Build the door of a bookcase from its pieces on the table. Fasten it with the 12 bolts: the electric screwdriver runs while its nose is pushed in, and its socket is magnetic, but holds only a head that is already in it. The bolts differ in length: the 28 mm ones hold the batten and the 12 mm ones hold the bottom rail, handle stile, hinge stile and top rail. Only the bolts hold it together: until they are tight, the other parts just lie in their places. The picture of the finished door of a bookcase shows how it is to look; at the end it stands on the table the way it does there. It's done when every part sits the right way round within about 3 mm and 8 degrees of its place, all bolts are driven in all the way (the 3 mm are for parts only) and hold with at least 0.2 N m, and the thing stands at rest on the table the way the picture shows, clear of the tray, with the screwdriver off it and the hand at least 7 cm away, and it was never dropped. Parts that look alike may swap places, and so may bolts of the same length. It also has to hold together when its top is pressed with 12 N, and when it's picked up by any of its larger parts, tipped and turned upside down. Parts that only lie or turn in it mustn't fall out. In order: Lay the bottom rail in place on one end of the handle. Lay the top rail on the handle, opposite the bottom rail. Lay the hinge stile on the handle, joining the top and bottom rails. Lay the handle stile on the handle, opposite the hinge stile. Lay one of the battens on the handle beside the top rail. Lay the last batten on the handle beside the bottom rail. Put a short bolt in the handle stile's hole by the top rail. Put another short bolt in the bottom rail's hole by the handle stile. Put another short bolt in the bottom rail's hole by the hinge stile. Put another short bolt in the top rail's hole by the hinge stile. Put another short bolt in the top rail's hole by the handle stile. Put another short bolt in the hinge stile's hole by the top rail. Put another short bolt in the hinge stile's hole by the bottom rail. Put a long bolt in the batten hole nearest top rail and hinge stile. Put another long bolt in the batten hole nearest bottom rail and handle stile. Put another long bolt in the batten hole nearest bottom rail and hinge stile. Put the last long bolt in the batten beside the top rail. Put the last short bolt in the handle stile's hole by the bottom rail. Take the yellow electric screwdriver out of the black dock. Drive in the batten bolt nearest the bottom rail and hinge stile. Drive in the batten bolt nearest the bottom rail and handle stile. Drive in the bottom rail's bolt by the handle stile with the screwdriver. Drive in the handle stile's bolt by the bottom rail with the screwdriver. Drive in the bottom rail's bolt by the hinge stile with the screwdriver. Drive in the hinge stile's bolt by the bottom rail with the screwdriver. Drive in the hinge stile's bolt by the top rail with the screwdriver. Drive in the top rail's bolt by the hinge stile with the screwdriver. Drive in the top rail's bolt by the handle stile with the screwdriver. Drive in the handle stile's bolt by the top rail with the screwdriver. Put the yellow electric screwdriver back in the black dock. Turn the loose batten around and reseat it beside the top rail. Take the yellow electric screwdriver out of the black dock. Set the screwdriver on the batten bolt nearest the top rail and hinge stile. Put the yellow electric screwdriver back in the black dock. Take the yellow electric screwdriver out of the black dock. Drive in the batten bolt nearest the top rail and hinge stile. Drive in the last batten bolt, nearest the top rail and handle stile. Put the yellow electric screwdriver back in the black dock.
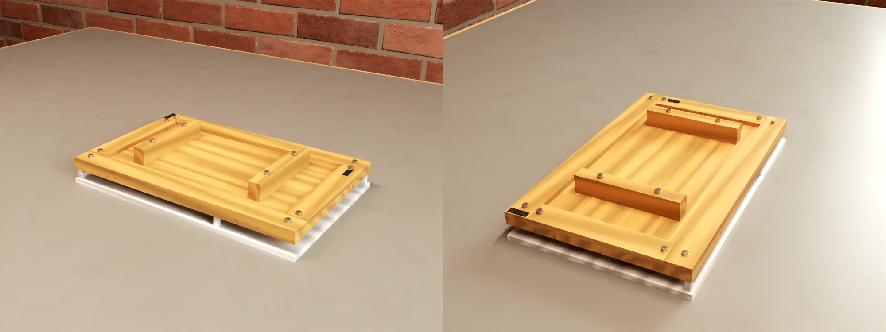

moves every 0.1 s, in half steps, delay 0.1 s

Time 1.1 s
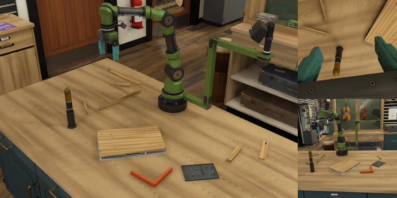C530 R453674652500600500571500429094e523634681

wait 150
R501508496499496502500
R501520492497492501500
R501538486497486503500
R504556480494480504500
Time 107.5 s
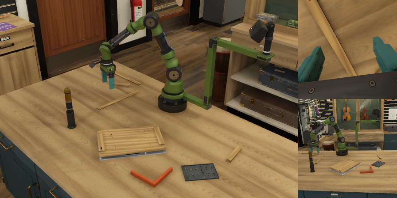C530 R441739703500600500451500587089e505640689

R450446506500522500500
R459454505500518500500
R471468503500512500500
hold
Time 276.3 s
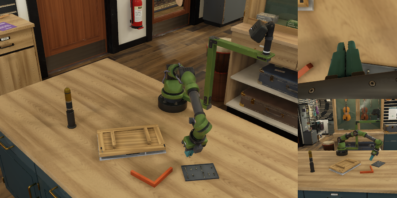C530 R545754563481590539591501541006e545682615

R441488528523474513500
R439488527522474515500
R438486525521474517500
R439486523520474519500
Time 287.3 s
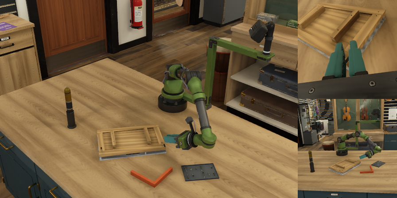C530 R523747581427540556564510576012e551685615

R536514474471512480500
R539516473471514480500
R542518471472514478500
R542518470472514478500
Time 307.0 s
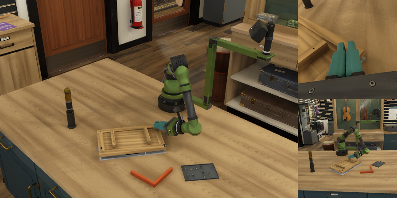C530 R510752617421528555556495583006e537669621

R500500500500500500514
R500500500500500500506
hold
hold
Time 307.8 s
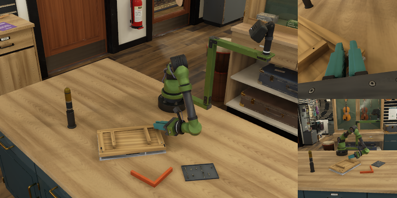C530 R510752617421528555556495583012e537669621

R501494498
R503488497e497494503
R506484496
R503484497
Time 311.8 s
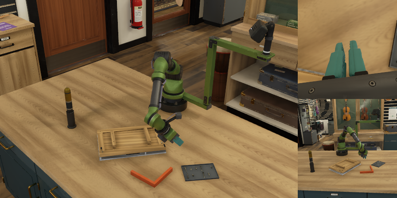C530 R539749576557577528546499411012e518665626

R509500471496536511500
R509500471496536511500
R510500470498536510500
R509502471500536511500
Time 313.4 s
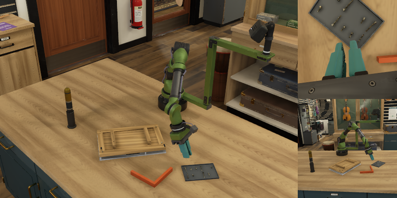C530 R546750552529593479442500419012e540657631

R507502477508536507500e509510493
R507500477507536505500e508512490
R509500478509536506500e511514489
R507500477509536506500e508518486
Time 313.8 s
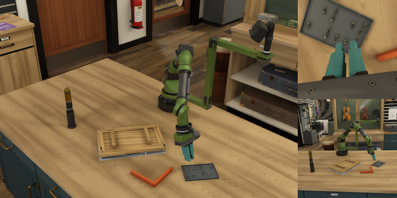C530 R547750547518596478422500437012e544659628

R506502479509538506500e507520483
R506500479509536504500
R508502480509534504500e510528480
R507506481507532503500
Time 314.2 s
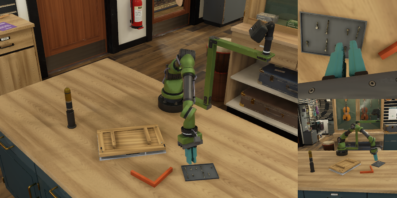C530 R548750542509598481408500460012e546664625

R505514483506526502500
R506518485504516501500
R502520490501508503500
R502516494
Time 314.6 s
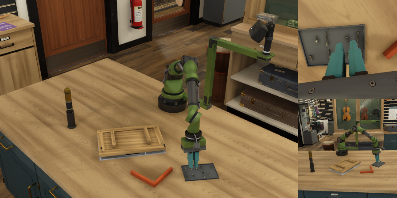C530 R550753538504599485402500478012e548671621

R501506498500502500500
hold
R500500500
hold
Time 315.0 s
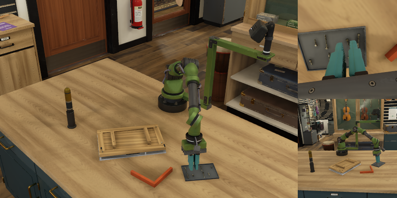C530 R550754538503599485402500480012e549672620

hold
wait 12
R501502498
R500508494
R503518488
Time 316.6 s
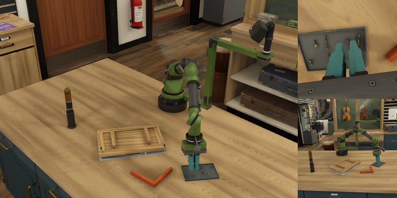C530 R550755537503599485402500480012e549672620

R502528484
R501530486
R502526490
R502520494
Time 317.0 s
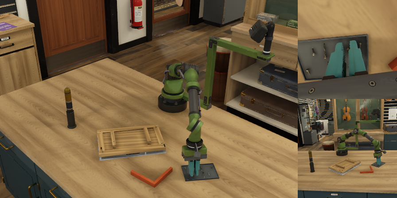C530 R550760535503599485402500480012e549678617

R501514498
R500508500
hold
hold
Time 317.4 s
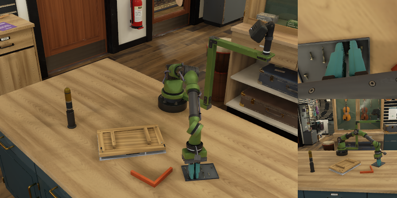C530 R551763534503599485402500480012e549680616

R500500500500500500488
hold
hold
hold
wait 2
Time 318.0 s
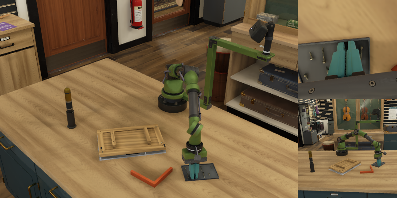C530 R551763534503599485402500480006e549680616

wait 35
R500496500
R500492500
R500484500
R495478502
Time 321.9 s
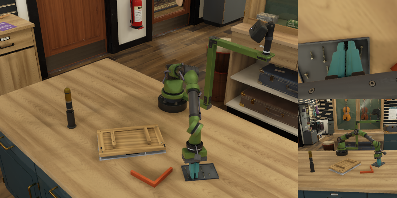C530 R551762534503599485402500480006e549680616

R486468509498498499500
R474462517494498498500
R459454527490498498500
R448450538488496497500
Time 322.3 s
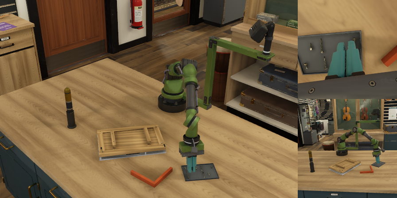C530 R547755537504598481402500479006e547673619

R439448545486496497500
R434448547484498496500
R433450549484498496500
R433456549484496496500e449444562
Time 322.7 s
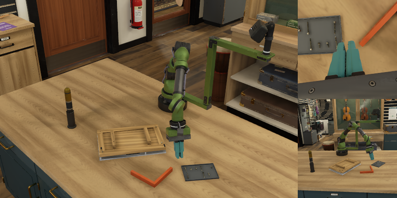C530 R533743546507595470403500477006e540656631

R431462550484496496500
R430468552484496496500
R427476553483496495500
R425484554483496495500
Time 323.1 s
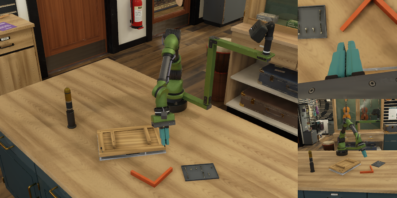C530 R518736557511591459403500474006e530645645

R424488556483496495500
R424490556483494495500
R422490555481494494500
R422492555481496494500
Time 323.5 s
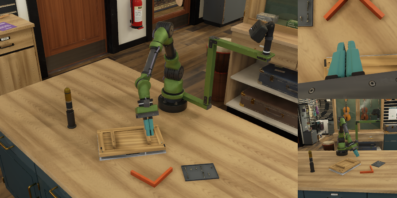C530 R502733569516583447404499471006e520641657

R422494555483496495500
R424498556483494495500
R424504556481494494500
R425510554481496494500
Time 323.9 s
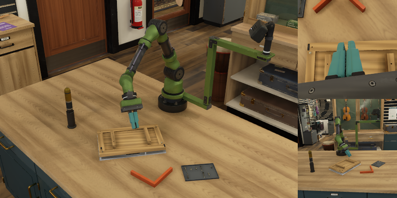C530 R485732581521574437405499468006e512640664

R427518553483496495500
R429526553483496495500
R430534552483496493500
R431536550485496494500
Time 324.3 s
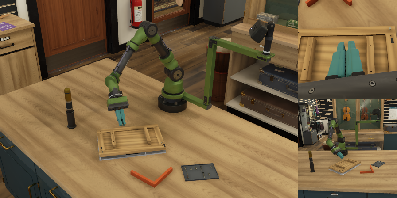C530 R469736593526564428406499466006e501644668

R433536549484496496500
R438536546484496496500
R450532538489496496500
R463524528493498497500
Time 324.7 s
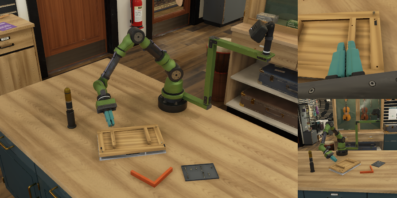C530 R456744603530554422407498463006e485654672

R481512514496500499500
R494504504
hold
hold
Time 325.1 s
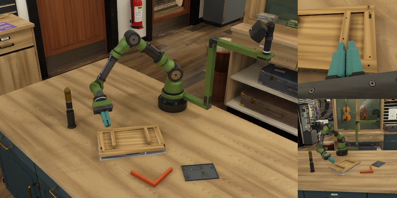C530 R452746606531552421407499462006e480658674

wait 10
R496500499
R490502494
R480504490
R468506487
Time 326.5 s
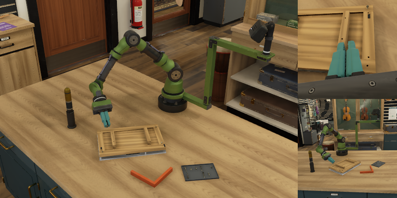C530 R451747605531552421407499462006e480659674

R465510486
R469516486
R478518489
R487518495
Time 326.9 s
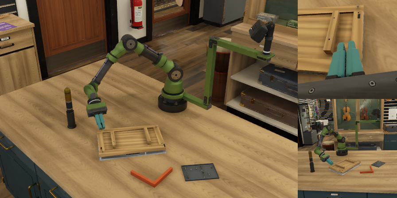C530 R444749603532552421407499462006e476664672

R494514500
R497510501
R498506499
hold
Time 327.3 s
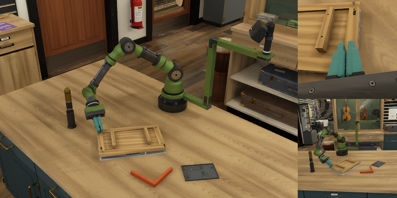C530 R443752602532552421407499462006e474667671

hold
hold
hold
hold
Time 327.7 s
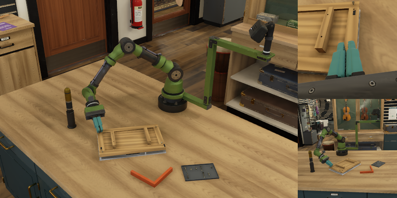C530 R442752602532552421407499462006e474667671

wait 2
R503502499
R503502497
R504502495
R504504495
R504504495
R501502496
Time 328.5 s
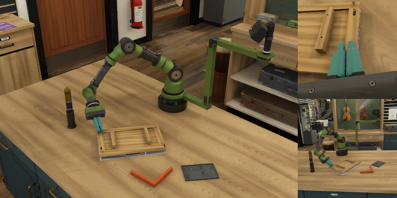C530 R443752601531552421407499462006e474667671

R501500496498500499500
R501502496496500499500
hold
hold
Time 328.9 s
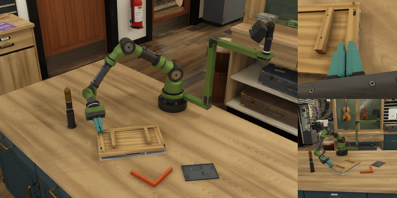C530 R443752601531551420407498463006e474667671

hold
hold
hold
R501502496491500496500
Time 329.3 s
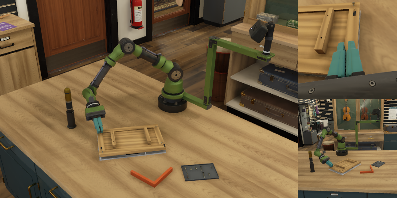C530 R443752601532551420407499463006e473667671

R500500500478500491500e474532528
R499500502468500487500
R499500504467500487500
R499502504467500487500
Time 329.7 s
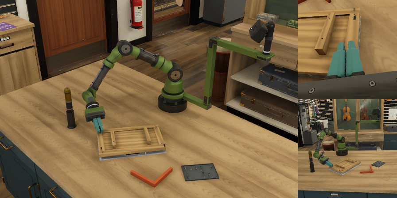C530 R443752602534538414407499463006e469673676

R498502506467500487500
R499502504474500490500
hold
hold
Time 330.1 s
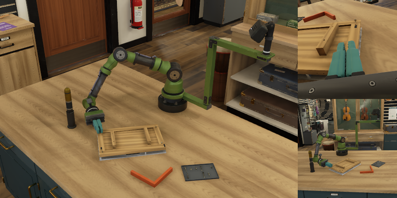C530 R442752603536514408407499463006e463684682

hold
hold
hold
hold
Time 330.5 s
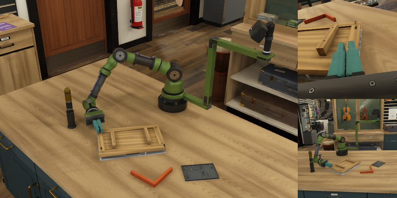C530 R442752603536513408407499463006e463685682

hold
hold
hold
hold
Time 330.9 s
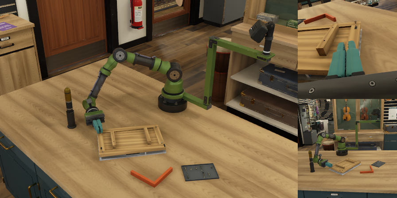C530 R442752603536513408407499463006e463685682

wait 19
R500500500500500500514
R500500500500500500506
hold
hold
hold
hold
hold
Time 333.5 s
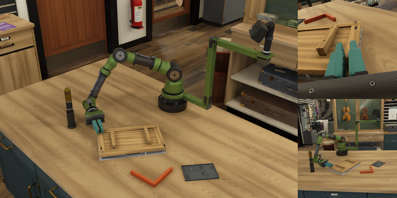C530 R442752603536513408407499463012e463685682

R499496502
R499490502
R499484504
R498482506
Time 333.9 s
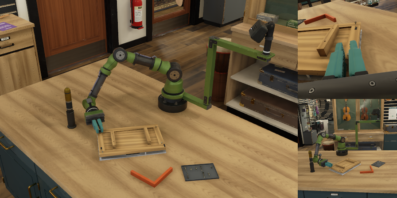C530 R442751603536513408407499463012e463684682

R498486506
R500490500
R510488491504500501500
R523484479509500504500
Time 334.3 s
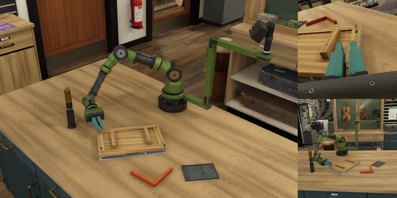C530 R442748604536513408407499463012e464682683

R539484466516502504500
R552482456519502506500
R564482448523502507500
R570484444527504507500
